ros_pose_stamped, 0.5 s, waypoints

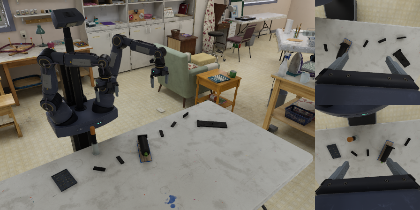R 372 58 425, -1 0 -100, 0 100 0, 110. L 347 463 396, -1 0 -100, 0 100 0, 110. Base. Camera 1547 -435 1081, -70 51 -50, 59 81 1
right_pose: {position: {x: 0.3722, y: 0.0578, z: 0.4253}, orientation: {x: -0.001, y: -1.000, z: -0.002, w: 0.003}}
right_gripper: {position: 0.1100}
left_pose: {position: {x: 0.3469, y: 0.4627, z: 0.3965}, orientation: {x: -0.001, y: -1.000, z: 0.001, w: 0.003}}
left_gripper: {position: 0.1100}
base: {forward: 0.0000, left: 0.0000, turn_left: 0.000}

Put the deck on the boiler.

right_pose: {position: {x: 0.3725, y: 0.0602, z: 0.4251}, orientation: {x: -0.001, y: -1.000, z: -0.002, w: 0.003}}
left_pose: {position: {x: 0.3474, y: 0.4655, z: 0.3957}, orientation: {x: -0.001, y: -1.000, z: 0.001, w: 0.003}}
base: {forward: 0.0127, left: 0.0917, turn_left: 0.002}
